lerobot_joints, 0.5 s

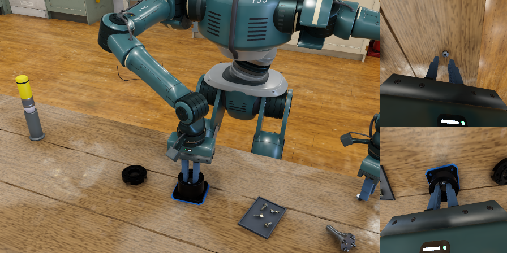R joints 88 8 -110 78 -87 70 -116, 472 2 52, -1 -1 -100, 10 -99 0, 15. L joints 56 88 -81 112 -101 67 -87, 334 433 34, 0 0 -100, -92 39 0, 24. Torso joints 365. Base. Camera 1140 262 676, -78 -31 -55, -37 93 1
{"right_j1.pos": 88.1, "right_j2.pos": 8.0, "right_j3.pos": -110.2, "right_j4.pos": 78.0, "right_j5.pos": -86.9, "right_j6.pos": 70.3, "right_j7.pos": -116.2, "right_grip.pos": 14, "left_j1.pos": 55.6, "left_j2.pos": 87.5, "left_j3.pos": -81.3, "left_j4.pos": 111.6, "left_j5.pos": -101.3, "left_j6.pos": 66.7, "left_j7.pos": -87.0, "left_grip.pos": 22, "t1.pos": 365.4, "forward.pos": 0.0, "left.pos": 0.0, "turn_left.pos": 0.0}

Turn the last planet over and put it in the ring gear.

{"right_j1.pos": 90.6, "right_j2.pos": 8.9, "right_j3.pos": -108.6, "right_j4.pos": 79.9, "right_j5.pos": -85.4, "right_j6.pos": 72.5, "right_j7.pos": -115.8, "right_grip.pos": 17, "left_j1.pos": 55.6, "left_j2.pos": 87.5, "left_j3.pos": -81.3, "left_j4.pos": 111.6, "left_j5.pos": -101.3, "left_j6.pos": 66.7, "left_j7.pos": -87.0, "left_grip.pos": 22, "t1.pos": 365.4, "forward.pos": -0.2, "left.pos": 0.2, "turn_left.pos": 0.0}
